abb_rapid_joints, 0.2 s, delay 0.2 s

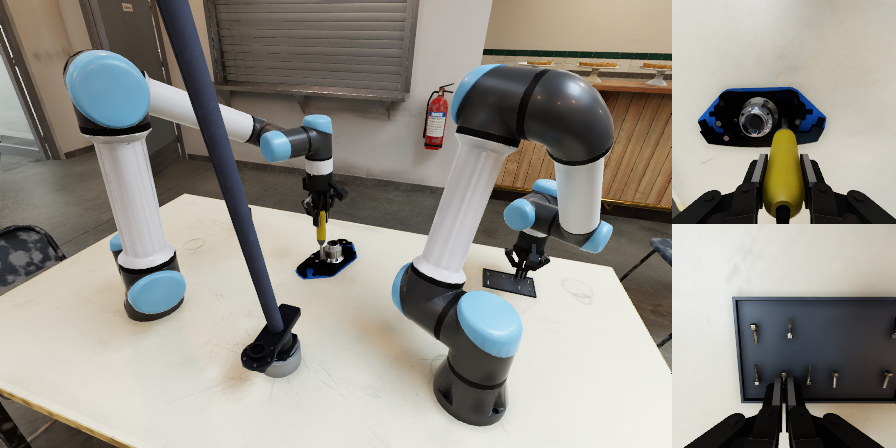R joints -33 17 124 140 90 -32, 529 -561 28, 0 0 -100, 2 100 0, 2. L joints 34 2 113 115 90 104, 379 44 184, 1 -2 -100, -94 34 -1, 29. Camera -506 -309 682, 83 28 -48, 33 -94 1
T_ROB_R: MoveAbsJ [-32.7,16.7,123.8,140.5,90.0,-31.8], vmax, fine, tool0;
T_ROB_R: g_MoveTo 2.3;
T_ROB_L: MoveAbsJ [33.7,2.2,112.6,115.4,89.6,103.8], vmax, fine, tool0;
T_ROB_L: g_MoveTo 29.1;

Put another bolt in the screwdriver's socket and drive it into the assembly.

T_ROB_R: MoveAbsJ [-32.4,13.7,121.9,133.9,89.3,-30.6], vmax, fine, tool0;
T_ROB_R: g_MoveTo 1.5;
T_ROB_L: MoveAbsJ [33.6,2.4,113.2,116.2,89.5,103.8], vmax, fine, tool0;
T_ROB_L: g_MoveTo 19.6;
